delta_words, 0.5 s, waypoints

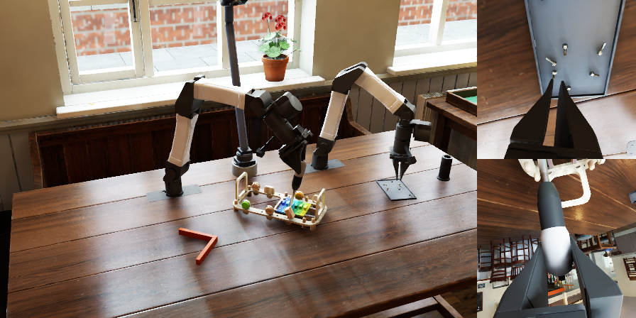R 188 755 1471, 64 71 -28, 40 0 91, 34. L 592 920 1713, -1 100 0, -99 -1 14, 10. Camera 952, 0 44 90, 100 1 0

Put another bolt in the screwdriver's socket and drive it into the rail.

R down 4 close 10
